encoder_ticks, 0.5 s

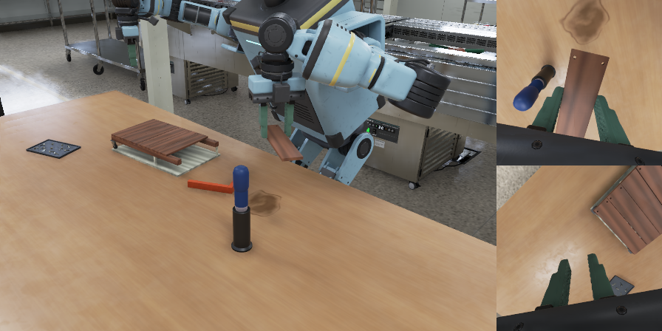R joints 137 73 -91 112 -79 103 -125, 436 -389 255, 0 0 -100, 24 97 0, 24. L joints 109 75 -59 119 -82 110 -67, 406 387 250, 0 1 -100, -93 37 1, 42. Torso joints 381. Base. Camera 963 1119 619, -50 -75 -44, -83 55 0
3603,2875,1010,3324,1149,3217,622,24,3291,2899,1376,3397,1119,3303,1286,42,381,0,0,2048

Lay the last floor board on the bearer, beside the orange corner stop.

3582,2874,1058,3322,1151,3241,626,24,3422,2738,1264,3484,1188,3268,1404,34,374,0,0,2048
